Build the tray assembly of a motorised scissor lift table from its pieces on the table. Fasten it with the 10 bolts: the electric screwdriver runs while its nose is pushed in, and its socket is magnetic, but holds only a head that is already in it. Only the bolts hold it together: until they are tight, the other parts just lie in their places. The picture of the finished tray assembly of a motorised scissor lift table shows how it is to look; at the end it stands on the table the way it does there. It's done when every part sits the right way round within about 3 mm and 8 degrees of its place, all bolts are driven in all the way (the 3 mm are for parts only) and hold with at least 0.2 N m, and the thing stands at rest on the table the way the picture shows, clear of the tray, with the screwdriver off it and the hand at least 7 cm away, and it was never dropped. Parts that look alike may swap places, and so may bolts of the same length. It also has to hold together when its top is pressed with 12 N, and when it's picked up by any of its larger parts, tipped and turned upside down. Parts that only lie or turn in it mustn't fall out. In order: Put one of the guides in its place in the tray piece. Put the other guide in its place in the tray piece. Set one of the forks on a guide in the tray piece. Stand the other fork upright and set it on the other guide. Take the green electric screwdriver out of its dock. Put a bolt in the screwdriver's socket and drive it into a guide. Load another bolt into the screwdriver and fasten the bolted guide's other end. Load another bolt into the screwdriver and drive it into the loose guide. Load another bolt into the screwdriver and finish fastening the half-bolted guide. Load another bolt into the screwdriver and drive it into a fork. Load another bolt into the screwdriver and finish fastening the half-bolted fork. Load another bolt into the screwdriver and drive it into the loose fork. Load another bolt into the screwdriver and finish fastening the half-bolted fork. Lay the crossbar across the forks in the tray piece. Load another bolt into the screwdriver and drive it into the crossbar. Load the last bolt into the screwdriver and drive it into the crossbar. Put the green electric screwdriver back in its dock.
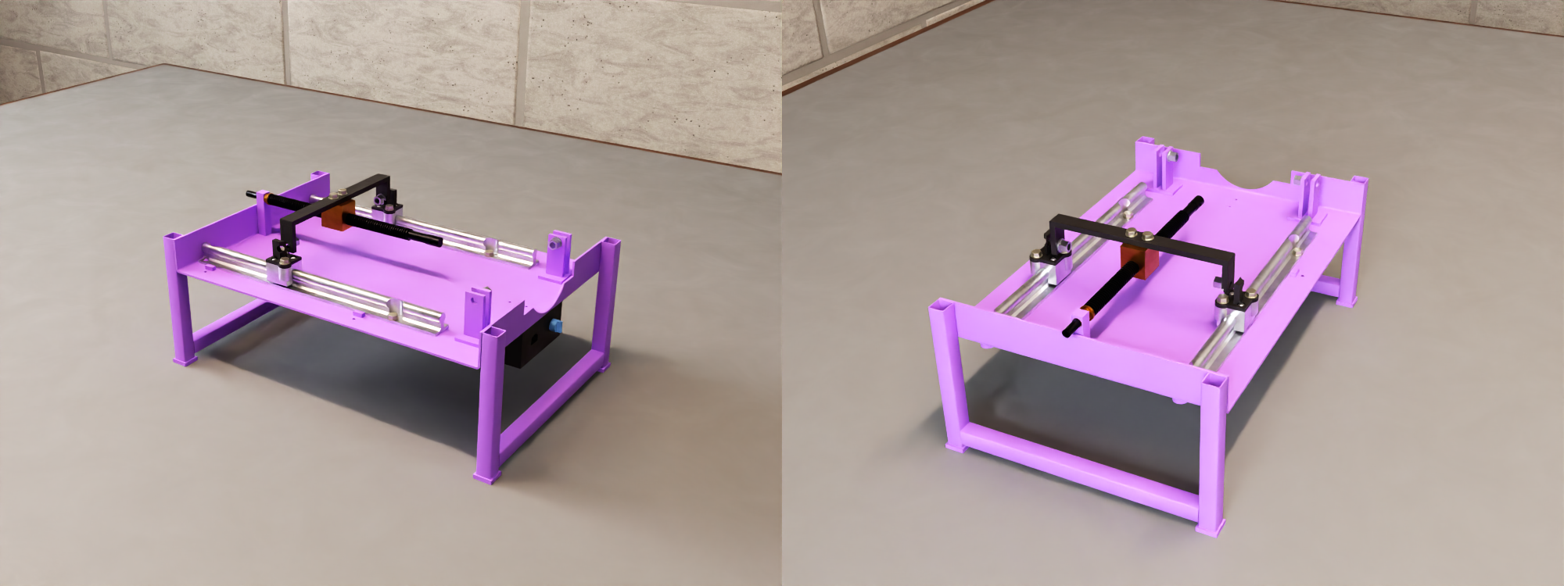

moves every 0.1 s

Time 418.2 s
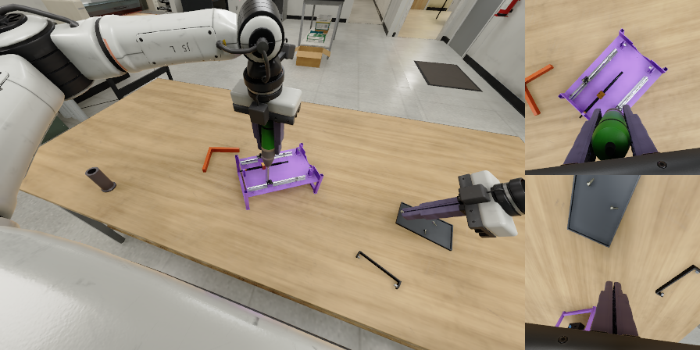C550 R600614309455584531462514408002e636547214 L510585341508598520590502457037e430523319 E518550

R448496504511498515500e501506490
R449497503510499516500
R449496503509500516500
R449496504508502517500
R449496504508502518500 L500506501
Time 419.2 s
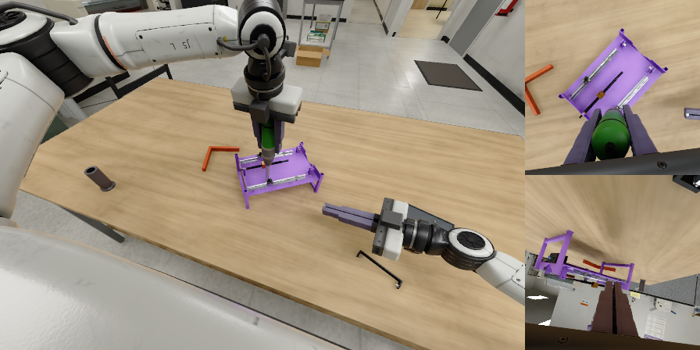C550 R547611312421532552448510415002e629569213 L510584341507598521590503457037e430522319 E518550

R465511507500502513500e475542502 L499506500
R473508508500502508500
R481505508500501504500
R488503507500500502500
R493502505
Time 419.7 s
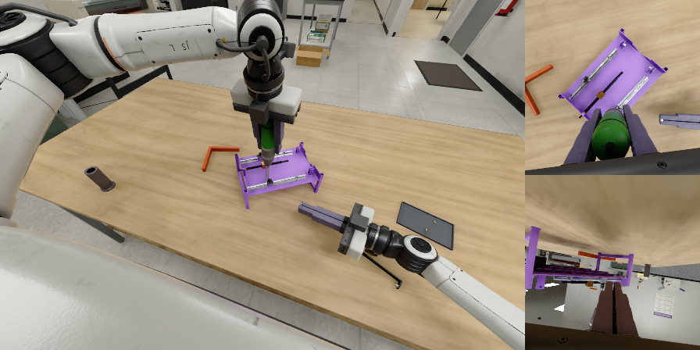C550 R531615316418517555444500417002e620584216 L510584341507598521590502457037e430523319 E518550

R497501502
hold
hold
hold
hold
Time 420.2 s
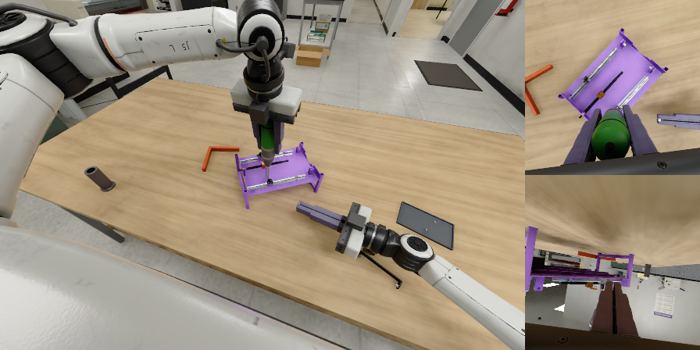C550 R531616317418517555444500417002e619584216 L510584341507598521590502457037e430523319 E518550

hold
hold
hold
hold
hold
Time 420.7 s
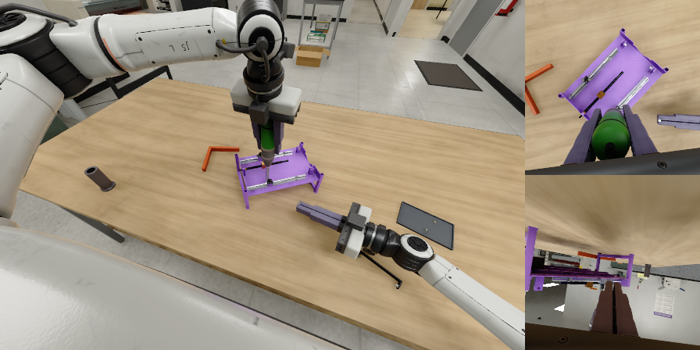C550 R531616317418517555444500417002e619584216 L510585341507598521591502458036e430523319 E518550

hold
hold
hold
hold
L500501500
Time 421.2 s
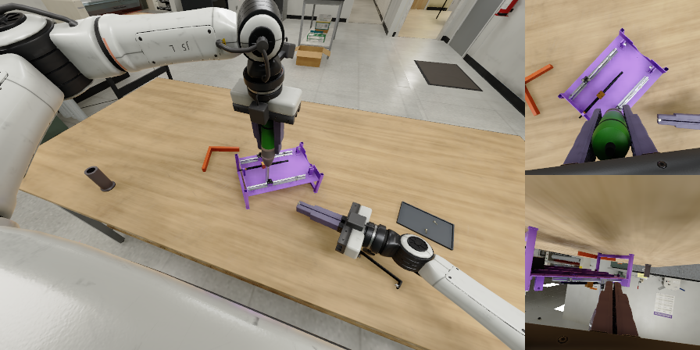C550 R531616317418517555444500417002e619584216 L510585341507598521590502457036e430523319 E518550

L500498501
L500498501
L500498500
L500498500
hold
L500500500
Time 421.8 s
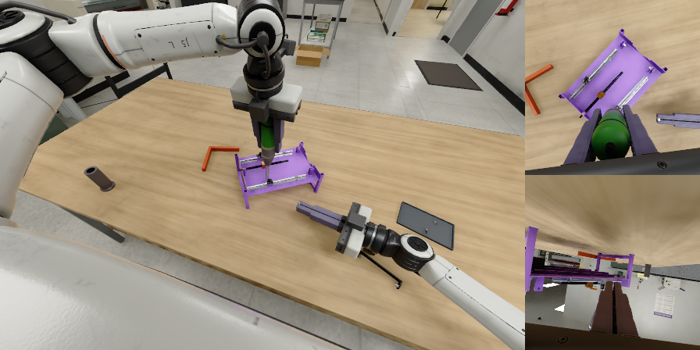C550 R531616317418517555444500417002e619584216 L510584341507598520590502457036e430522319 E518550

L501503500
L501505500
L500506501
L500505501
hold
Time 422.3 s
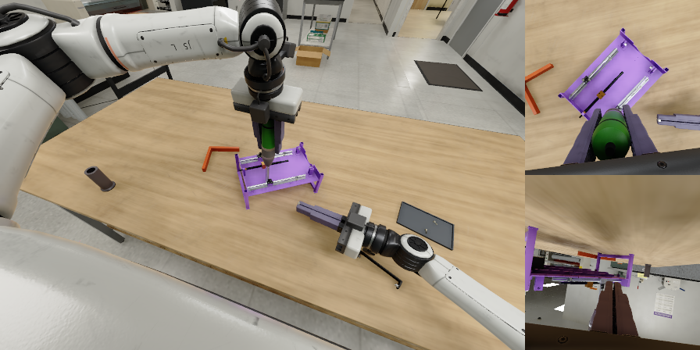C550 R531616317418517555444500417002e619584216 L510584341507598520590502457036e430523319 E518550

hold
hold
hold
hold
hold
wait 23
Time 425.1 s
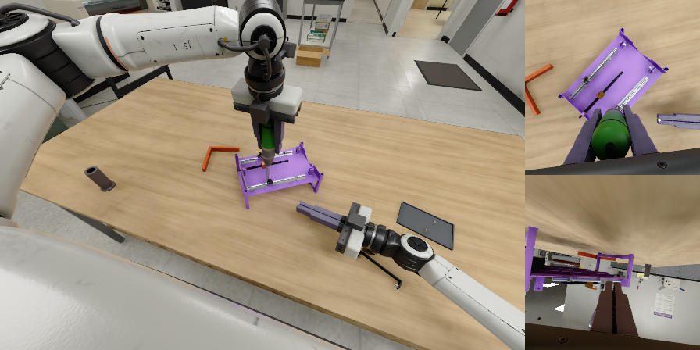C550 R531616317418517555444500417002e619584216 L510584341507598520590502457036e430523319 E518550

hold
L500503500
L500501500500498500500
L500496501500497500500
L500488501500496500500
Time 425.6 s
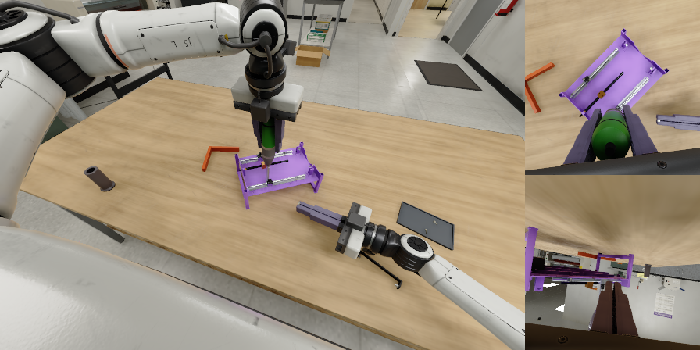C550 R531616317418517555444500417002e619584216 L510583341506598520592503460036e431522319 E518550

L500478500500496500500
L502468497500495500500
L506470492501492500500e509481497
L511476488501486500500
L517486483500478500500
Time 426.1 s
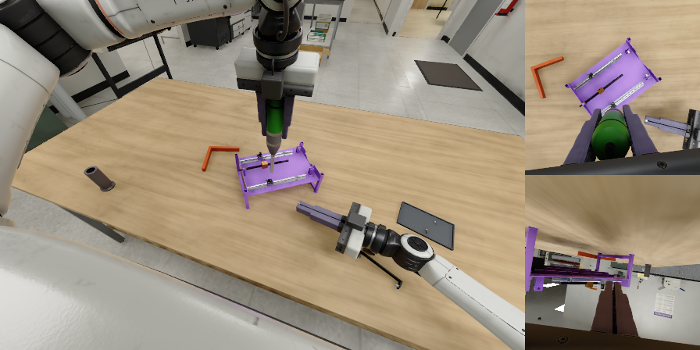C550 R531615317418517555444500417002e619584216 L513571338503598521596503474036e435514318 E518550

L522496479500469500500
L524503475500464500500
L524507474500463499500
L521511476500466499500
L516515481500473499500
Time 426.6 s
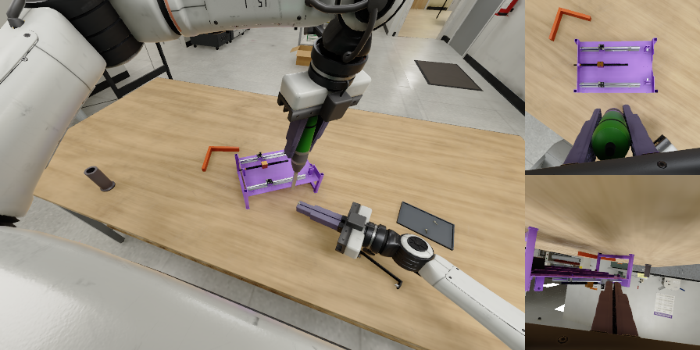C550 R531615317418517555444500417002e619584216 L526574325489598519591503541036e456511317 E518550

L511517488500482499500
L506516493500490500500
L502513496500496500500
L501508498
L500503500
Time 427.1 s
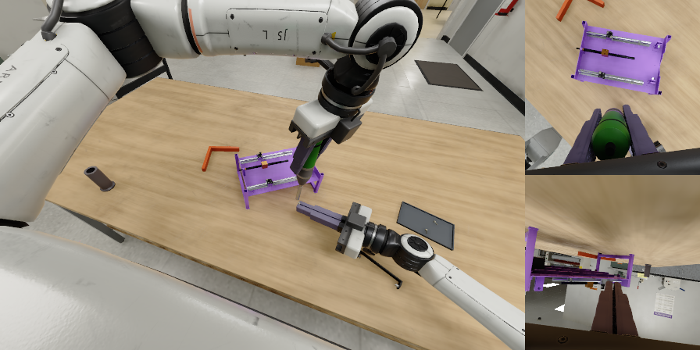C550 R531615317418517555444500417002e619584216 L528581322487598517585502553036e461514317 E518550

hold
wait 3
L500499499500499500500
hold
L500499499500500500500
L500498500
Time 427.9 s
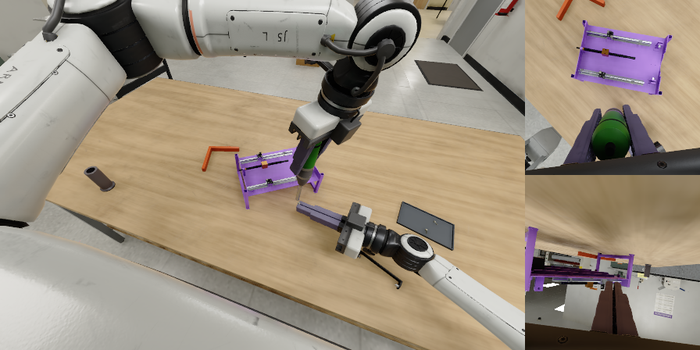C550 R531616317418517555444500417002e619584216 L528582322486598517584502554036e461514317 E518550

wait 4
L500499499
L501499498
L502500497e502497499
L503500495
L502501495
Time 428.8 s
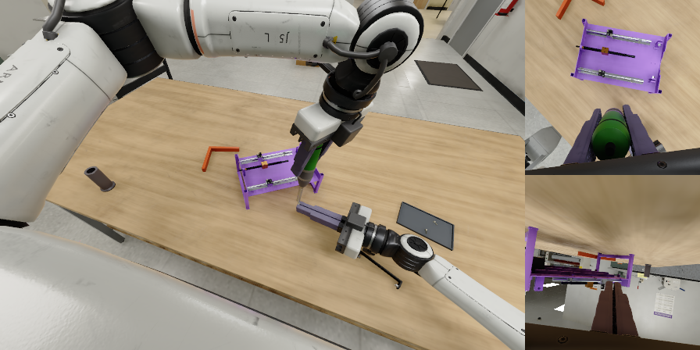C550 R531616317418517555444500417002e619584216 L529582321487598517584502554036e462513316 E518550

R500499500 L502502497
L501502499
hold
L500500499500502500500
L500500500500507500500
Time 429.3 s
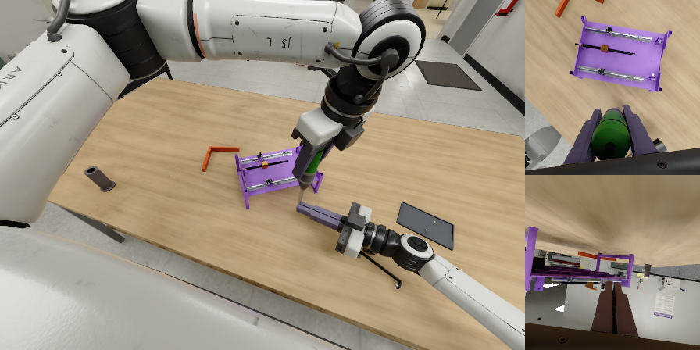C550 R531616317418517555444500417002e619584216 L529583320487598517585502553036e462514317 E518550

L501500500500512500500
L501500500500519500500
L502500500500524500500
L502499501500526500500
L503500500500526500500
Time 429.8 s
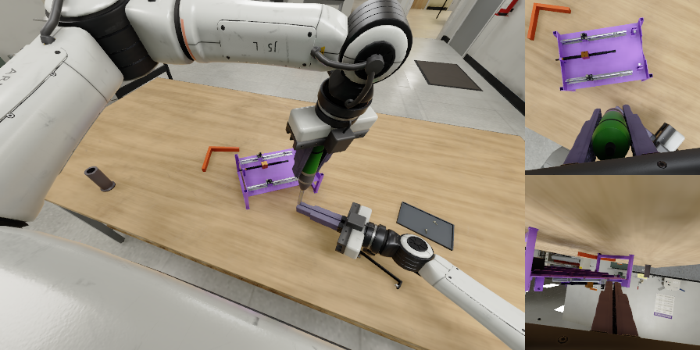C550 R531616317418517555444500417002e619584216 L530583320494598521598502518036e458515318 E518550

L503500500500526501500
L503500500500527501500
L502500500500527500500
L502499499499526500500
L502500499500526500500
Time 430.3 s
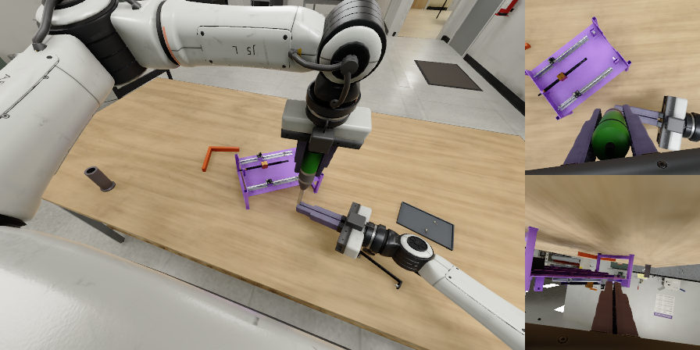C550 R531616317418517555444500417002e619584216 L532583320505598521594502467036e453517319 E518550

L503500498500526500500
L502499498500526500500
L502499499500525500500
L502499499500521500500
L501499499500514501500
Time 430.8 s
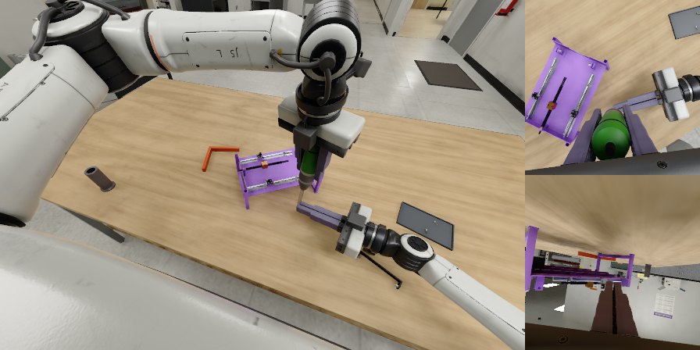C550 R531616317418517555444500417002e619584216 L533583319514598517572502430036e448521320 E518550

L501499499500507501500
L500499500500502500500
hold
hold
hold
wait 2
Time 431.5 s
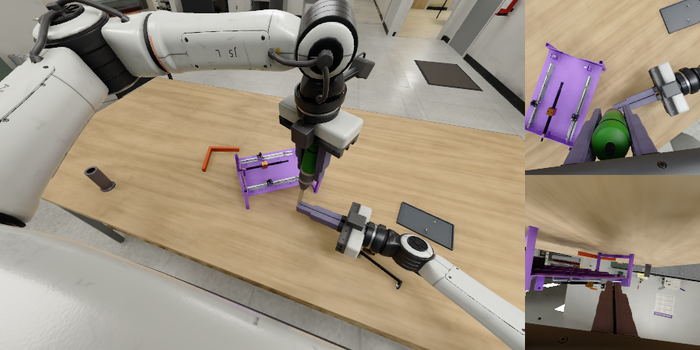C550 R531616317418517555444500417001e619584216 L533584319515598515565502424036e448521320 E518550

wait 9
R499501499500500500515
hold
hold
R500500500
hold
hold
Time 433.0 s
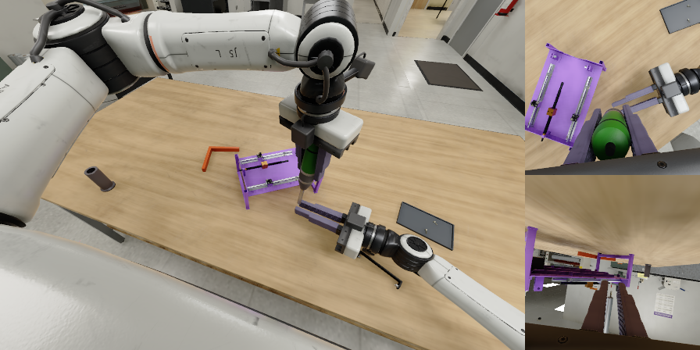C550 R530616317418517555444500417016e619584216 L533584319515598516565502424036e448521320 E518550

R501500499 L500498499
R504499498 L500495499
R508497495499500499500 L499491501
R515495490498501498500 L496485503500498500500e497490498
R523494487496501495500 L492480507500495500500
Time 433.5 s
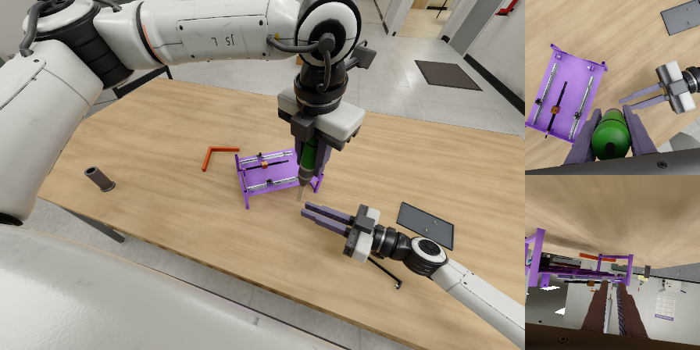C550 R536614313419520555443499417016e622581213 L532579320515598516566502425036e447519320 E518550

R529493484492500492500 L485477515500490500500
R534493482489500488500 L478479522500486500500
R538495480486500484500 L471482528500483500500
R540495478486500482500 L468487531500482500500
R541495477487499480500 L472496528500484500500
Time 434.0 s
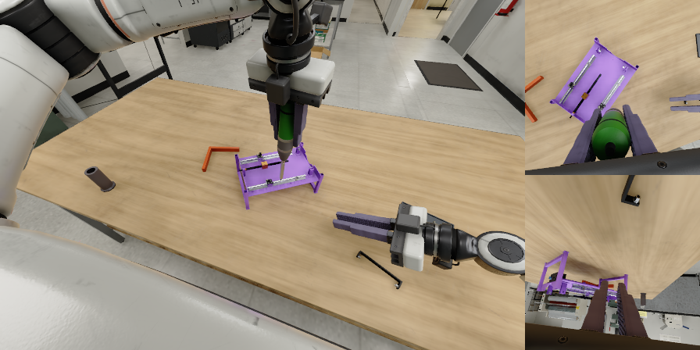C550 R553611304428549549442497418016e635555208 L520571332511598519583502445036e438515318 E518550

R542496477488497478500 L479506521500487501500
R544495478490494476500 L487514512500492501500
R544494479492491476500 L494517506501496500500
R543494479493488476500 L498515502
R542495479494485476500 L500511500
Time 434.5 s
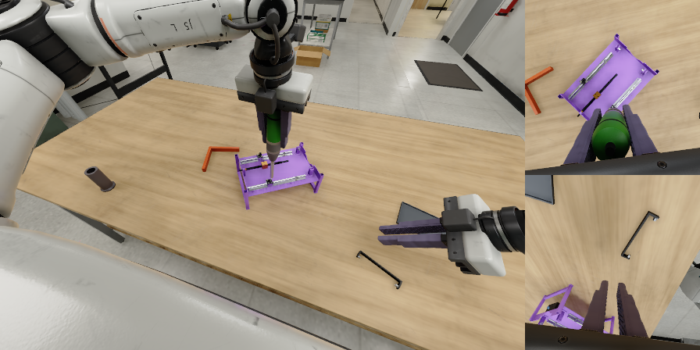C550 R579608290456585528456507411016e637542203 L513578339507598521590502457036e433519319 E518550

R541494479494483476500 L501506499
R539492479494480477500 L501502499
R538492480494477479500
R536492481493476480500
R532493483493478483500
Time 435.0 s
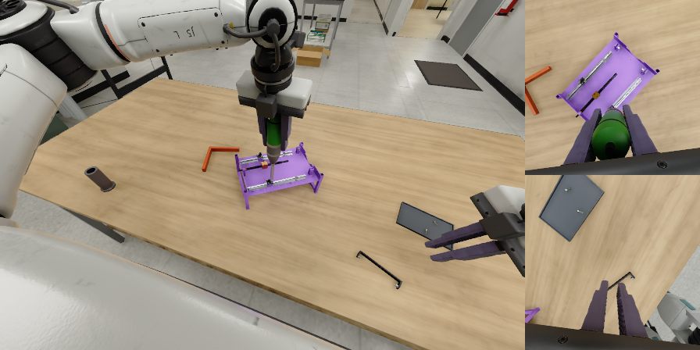C550 R599604279486599507496507400016e637539205 L513580339508598521590502457036e433520319 E518550

R526494487494482486500
R518495492496487490500
R511496496497491494500
R505498498498496497500
hold
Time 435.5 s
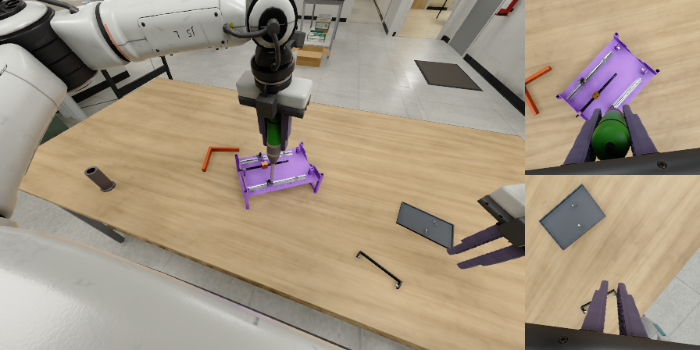C550 R607602276499600500514500401016e637539207 L514580339508598521590502457036e433520319 E518550

hold
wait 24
L500499500
L500500499
hold
L500500499
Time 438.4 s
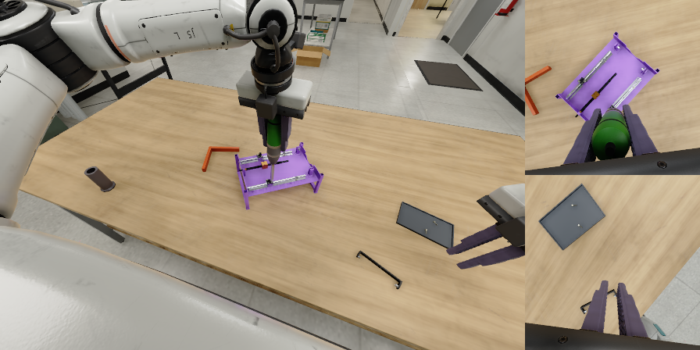C550 R607602276499600500514500401016e637539207 L514580339508598521590502457036e433520319 E518550

L500501499
L500502499
L500502500
L500502500
L500502500
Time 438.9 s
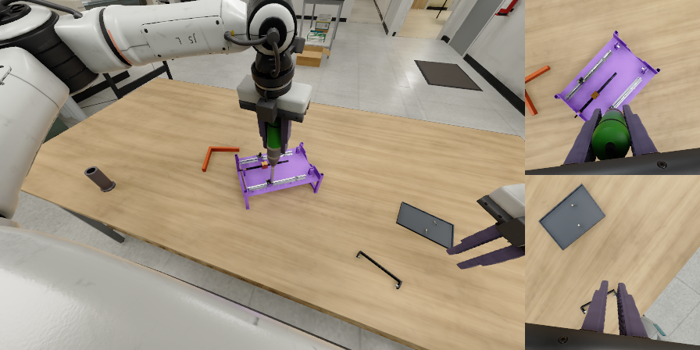C550 R607602276499600500514500401016e637539207 L514582339508598521590502457036e433521319 E518550

L500501499
L500500500
hold
L499498500
hold
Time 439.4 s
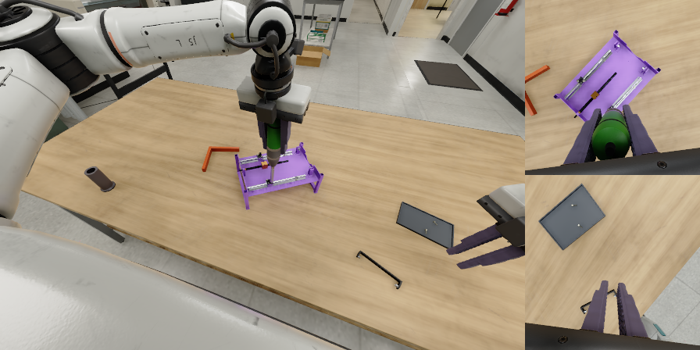C550 R607602276499600500514500401016e637539207 L513583339508598521590502457036e433521319 E518550

L499499499
hold
L500499499
hold
L501499499
hold
